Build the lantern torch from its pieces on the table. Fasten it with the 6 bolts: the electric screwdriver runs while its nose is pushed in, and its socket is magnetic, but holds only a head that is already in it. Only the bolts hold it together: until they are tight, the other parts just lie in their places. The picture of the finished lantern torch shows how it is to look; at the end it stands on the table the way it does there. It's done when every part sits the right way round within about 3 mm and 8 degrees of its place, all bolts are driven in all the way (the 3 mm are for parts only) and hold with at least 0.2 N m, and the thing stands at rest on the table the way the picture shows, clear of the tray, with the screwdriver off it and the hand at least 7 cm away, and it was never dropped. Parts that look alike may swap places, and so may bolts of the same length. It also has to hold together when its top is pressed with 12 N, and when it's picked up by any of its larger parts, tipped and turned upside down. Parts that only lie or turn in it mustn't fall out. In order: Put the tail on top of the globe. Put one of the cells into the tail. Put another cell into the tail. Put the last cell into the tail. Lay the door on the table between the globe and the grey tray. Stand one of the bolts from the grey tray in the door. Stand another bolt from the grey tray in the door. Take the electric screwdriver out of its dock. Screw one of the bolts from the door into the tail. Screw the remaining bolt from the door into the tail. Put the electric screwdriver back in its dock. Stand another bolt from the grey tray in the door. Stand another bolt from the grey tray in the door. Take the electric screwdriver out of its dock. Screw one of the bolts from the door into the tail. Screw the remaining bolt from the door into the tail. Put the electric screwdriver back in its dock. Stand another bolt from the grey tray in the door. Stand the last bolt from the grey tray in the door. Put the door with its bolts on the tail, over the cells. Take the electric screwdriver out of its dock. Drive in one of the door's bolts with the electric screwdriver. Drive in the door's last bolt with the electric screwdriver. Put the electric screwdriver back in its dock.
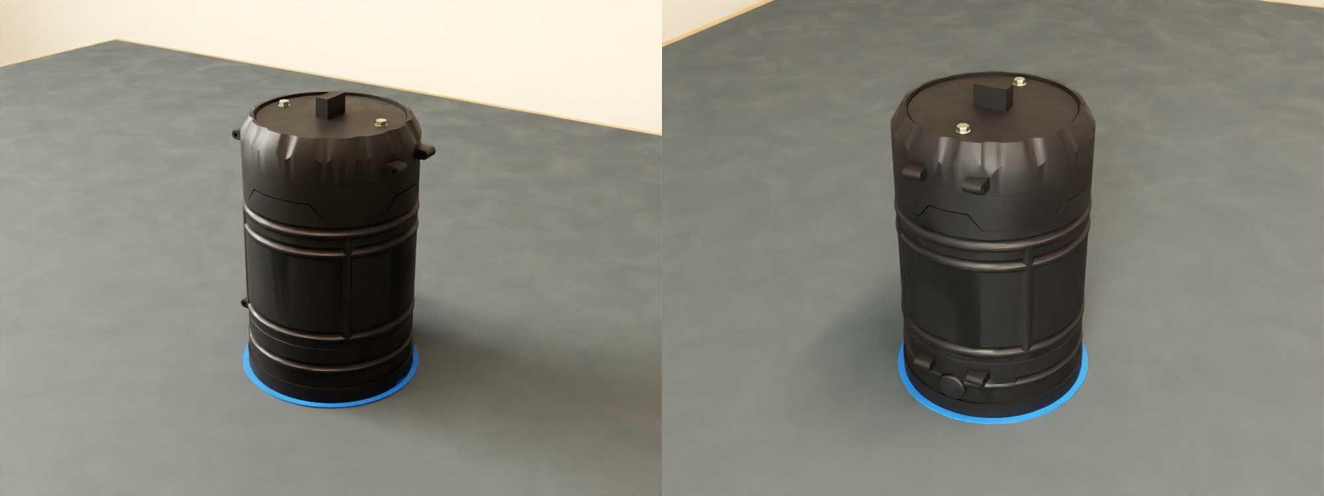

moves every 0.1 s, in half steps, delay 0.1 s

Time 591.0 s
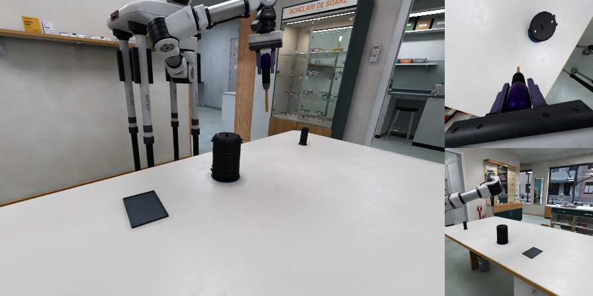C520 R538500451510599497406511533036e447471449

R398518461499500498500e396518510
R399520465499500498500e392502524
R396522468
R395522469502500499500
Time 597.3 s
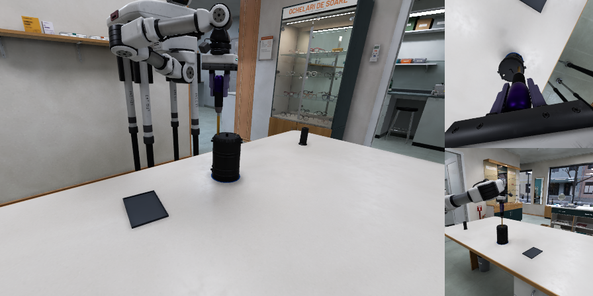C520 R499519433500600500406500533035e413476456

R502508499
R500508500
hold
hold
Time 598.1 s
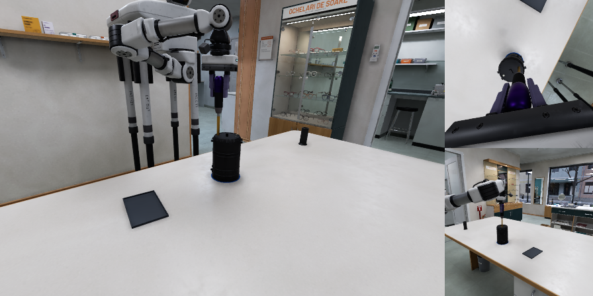C520 R499520433500600500406500533035e413476456

R500508497
hold
hold
R500508500
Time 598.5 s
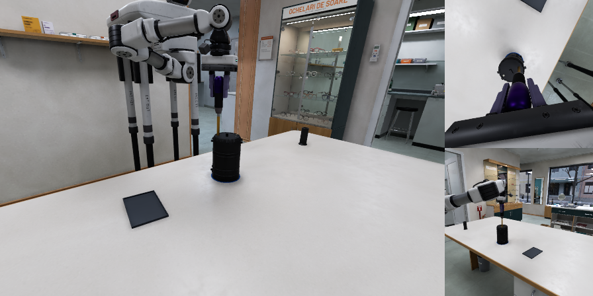C520 R499520433500600500406500533035e413476456

hold
hold
hold
hold
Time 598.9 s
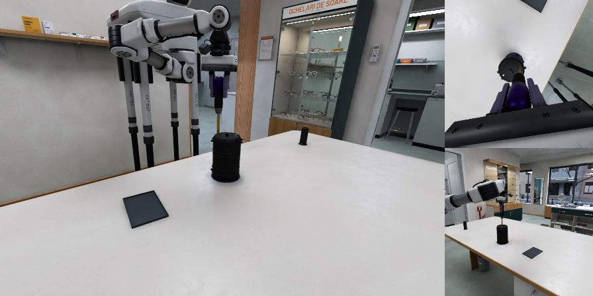C520 R499520433500600500405500532035e412476456

hold
hold
hold
hold
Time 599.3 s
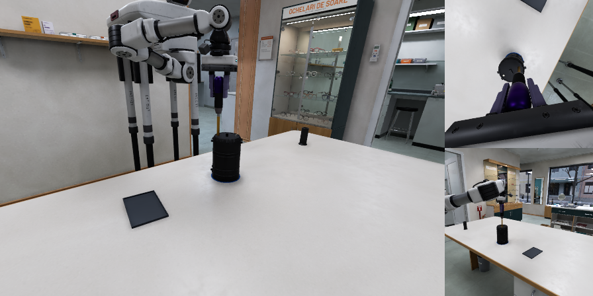C520 R499520433500600500406500533035e412476456

hold
hold
hold
hold
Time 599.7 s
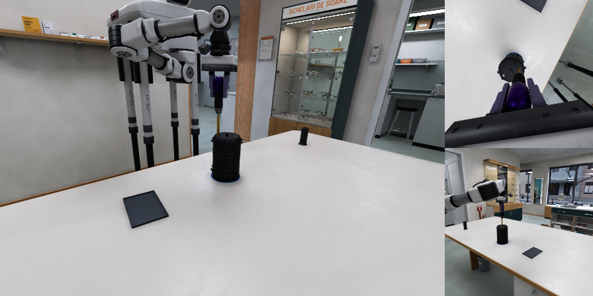C520 R499520433500600500406500533035e412476456

hold
hold
hold
hold
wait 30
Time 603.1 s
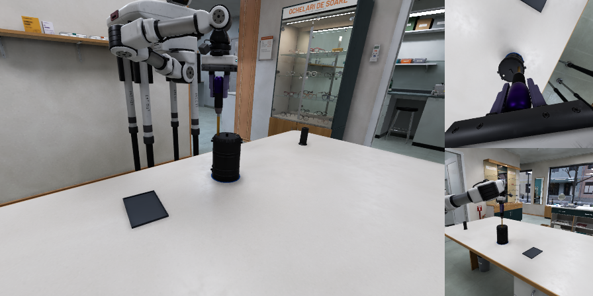C520 R499520433500600500406500533035e412476456

hold
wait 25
R502494499
R502474499
R515460503496500498500
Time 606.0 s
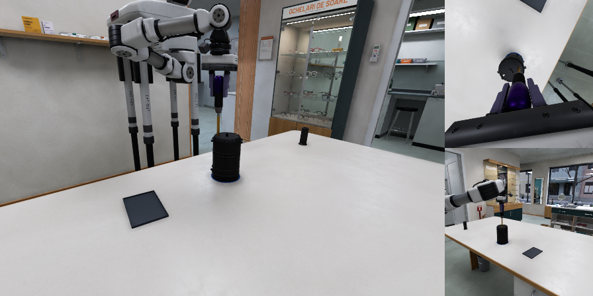C520 R499519433500600500406500533035e412476456

R537450510490500498500
R567462517484500500500
R585480520480500501500
R571508516483500501500
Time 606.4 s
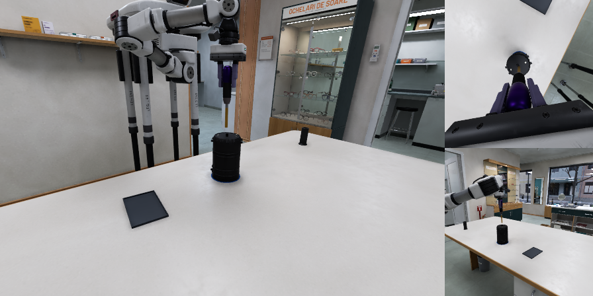C520 R508511435500600493406503533035e418470455

R536528509
R508530503497500500500
R500516500
hold
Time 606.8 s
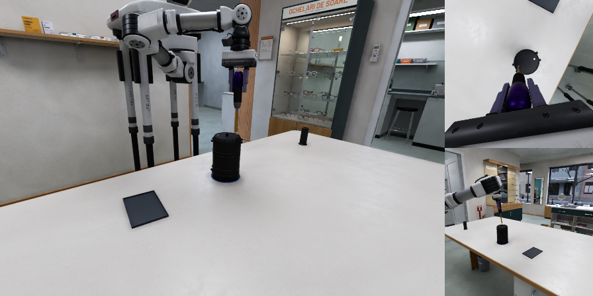C520 R515516437500599486406504533035e426468454

hold
hold
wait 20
R499500498
R499502498
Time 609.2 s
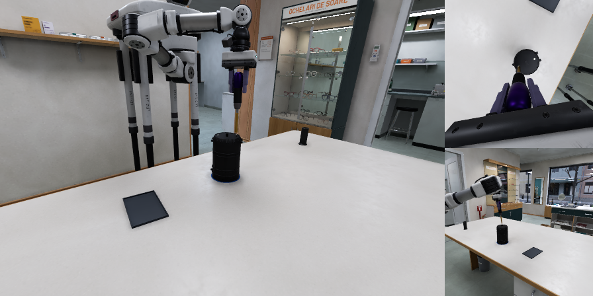C520 R515516437500599486406504533035e426469453

R499504498
R499506498
hold
R502504499
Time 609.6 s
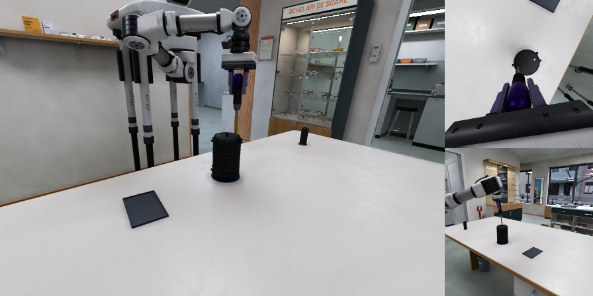C520 R515517436500599486406504533035e425469453

R502504499
R501504502
R500508500
R500510500
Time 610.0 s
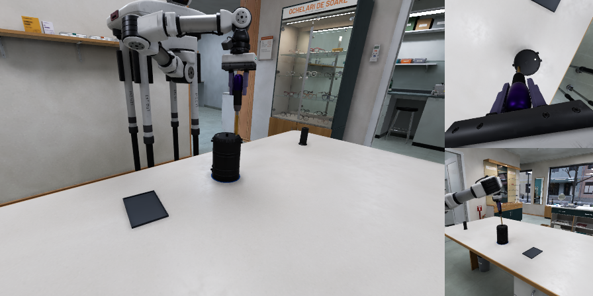C520 R515518436500599486406505533035e425470453

R500510500
R500512500
hold
hold
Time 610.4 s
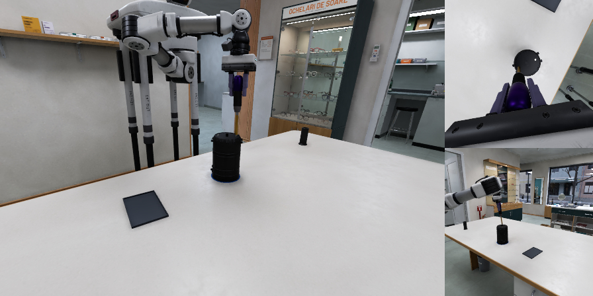C520 R515519436500599485406505532035e425470453

R500506497503500500500
R500506494506500500500
R501506492510500499500
R501508489513500500500
R500508484513500500500
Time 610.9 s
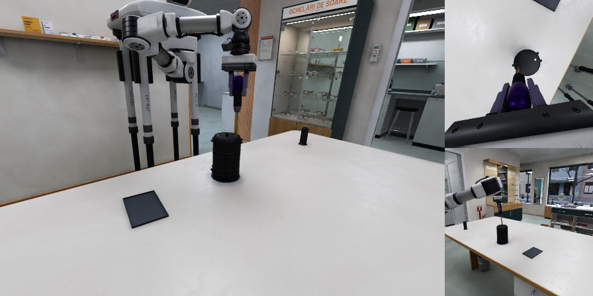C520 R515519435500599490406504533035e426471452

R500508484513500500500
R500506484513500500500
R500506487511500501500
hold
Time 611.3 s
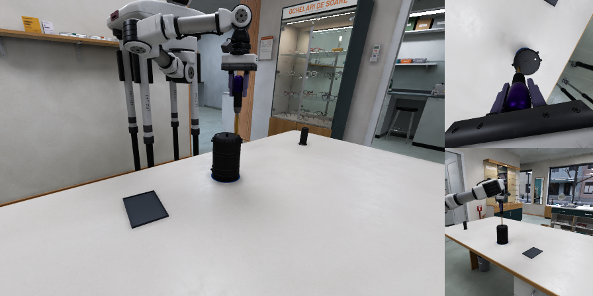C520 R515519432501600497406502533035e427473452

R500508497
hold
hold
hold
